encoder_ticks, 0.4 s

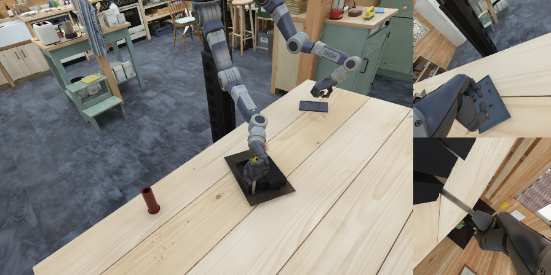R joints 19 39 9 35 -103 -29 11, 621 -588 923, -2 -99 -13, 99 0 -17, 0, tips 36 63 102, 20 35 71, 5 34 70, -9 31 65, -22 30 62. L joints 7 45 -8 32 23 -109 -152, 470 201 809, 1 0 -100, 87 49 1, 4, tips 18 -33 106, 18 -61 108, 6 -43 74, -10 -40 66, -21 -39 59. Torso joints 677. Base. Camera 1006 -995 1562, -63 46 -62, 66 74 -12
2262,2492,2153,2442,880,1722,2169,0,36,63,102,20,35,71,5,34,70,-9,31,65,-22,30,62,2123,2557,1952,2410,2311,811,320,4,18,-33,106,18,-61,108,6,-43,74,-10,-40,66,-21,-39,59,677,0,0,2048

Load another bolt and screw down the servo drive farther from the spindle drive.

2272,2481,2125,2435,849,1712,2235,0,34,66,101,21,42,54,5,42,57,-11,42,55,-21,40,50,2123,2559,1952,2404,2311,813,320,3,18,-33,106,17,-61,108,6,-44,74,-10,-40,65,-21,-39,59,677,0,0,2048
